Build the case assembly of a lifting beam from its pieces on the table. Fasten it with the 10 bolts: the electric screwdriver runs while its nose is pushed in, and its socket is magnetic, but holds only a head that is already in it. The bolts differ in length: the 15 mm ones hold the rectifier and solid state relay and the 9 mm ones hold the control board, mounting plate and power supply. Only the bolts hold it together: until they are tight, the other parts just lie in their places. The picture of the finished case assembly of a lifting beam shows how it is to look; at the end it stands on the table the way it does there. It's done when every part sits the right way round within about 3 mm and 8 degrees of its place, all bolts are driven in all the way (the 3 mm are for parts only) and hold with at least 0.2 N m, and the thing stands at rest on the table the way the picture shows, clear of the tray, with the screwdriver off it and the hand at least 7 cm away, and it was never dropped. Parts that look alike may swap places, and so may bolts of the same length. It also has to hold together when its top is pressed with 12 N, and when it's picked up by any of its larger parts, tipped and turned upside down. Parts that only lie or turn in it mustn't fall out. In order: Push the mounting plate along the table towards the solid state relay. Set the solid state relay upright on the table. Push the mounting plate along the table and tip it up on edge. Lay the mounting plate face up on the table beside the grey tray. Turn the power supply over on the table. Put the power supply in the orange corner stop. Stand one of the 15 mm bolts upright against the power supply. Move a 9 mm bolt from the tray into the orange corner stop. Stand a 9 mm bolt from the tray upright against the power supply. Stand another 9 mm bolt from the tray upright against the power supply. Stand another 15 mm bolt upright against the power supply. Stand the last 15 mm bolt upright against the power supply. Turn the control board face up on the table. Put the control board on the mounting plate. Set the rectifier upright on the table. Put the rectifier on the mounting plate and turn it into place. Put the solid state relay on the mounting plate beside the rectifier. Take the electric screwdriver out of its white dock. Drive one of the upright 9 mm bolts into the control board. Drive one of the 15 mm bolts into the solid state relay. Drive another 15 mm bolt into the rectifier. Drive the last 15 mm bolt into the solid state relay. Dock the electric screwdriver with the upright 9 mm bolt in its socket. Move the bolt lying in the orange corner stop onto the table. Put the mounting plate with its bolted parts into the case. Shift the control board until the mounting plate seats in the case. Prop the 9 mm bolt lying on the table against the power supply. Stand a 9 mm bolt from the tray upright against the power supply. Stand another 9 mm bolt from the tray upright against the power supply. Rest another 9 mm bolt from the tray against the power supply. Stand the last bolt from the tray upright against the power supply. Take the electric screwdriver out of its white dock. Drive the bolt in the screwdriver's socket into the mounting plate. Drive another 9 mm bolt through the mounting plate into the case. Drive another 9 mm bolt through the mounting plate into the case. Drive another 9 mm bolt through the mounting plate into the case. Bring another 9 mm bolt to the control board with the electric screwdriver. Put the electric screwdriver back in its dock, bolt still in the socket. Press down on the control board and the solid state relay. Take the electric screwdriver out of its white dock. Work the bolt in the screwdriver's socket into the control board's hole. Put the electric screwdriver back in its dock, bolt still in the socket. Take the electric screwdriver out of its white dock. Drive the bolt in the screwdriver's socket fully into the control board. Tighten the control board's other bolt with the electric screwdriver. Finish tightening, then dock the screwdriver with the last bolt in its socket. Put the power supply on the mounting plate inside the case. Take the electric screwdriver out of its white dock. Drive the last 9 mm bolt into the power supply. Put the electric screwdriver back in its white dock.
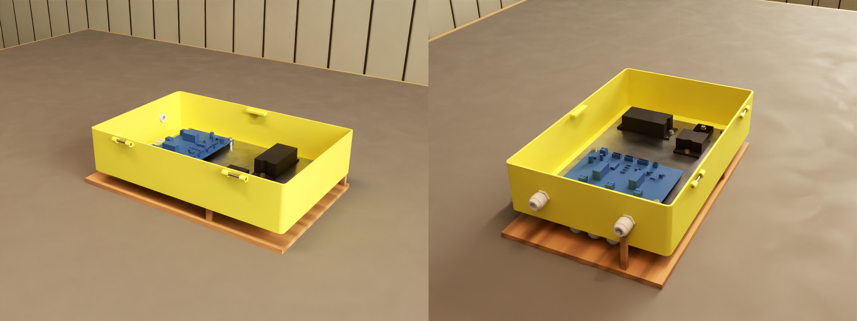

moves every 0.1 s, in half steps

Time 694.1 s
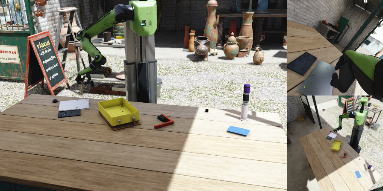C521 R387667744481598491403480486003t517534607i518560608m507544574r490540566e385593809

hold
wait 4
R497500495
R483504479496502502500
R470508459495504503500
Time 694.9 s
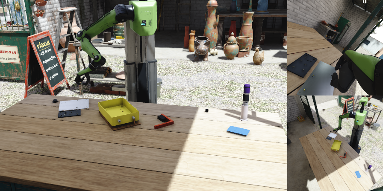C521 R385668742480597490403479487003t517534607i518560608m507544574r490540566e385594808

R457514441492506502500
R451520428491508500500
R446530419490510498500
R450540417492510493500
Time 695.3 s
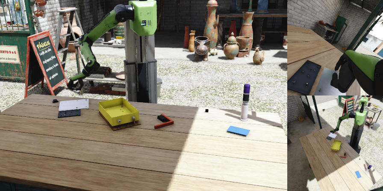C521 R375673726480597486402479494003t517534607i518560608m507544574r490540566e389601802

R462556420492506488500
R477568429494504483500
R492576446496502482500
R502576462499500483500
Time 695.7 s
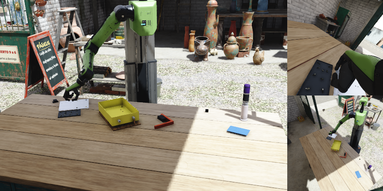C521 R372688713491598484400491498003t517534607i518560608m507544574r490540566e400613791

R505570478499500485500
R505558487499500489500
R504544494498500492500
R502532499499498494500
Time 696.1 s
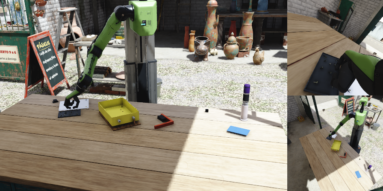C521 R373700710499599483400499497003t517534607i518560608m507544574r490540566e408618785

R501524502
R500516500501500497500
hold
hold
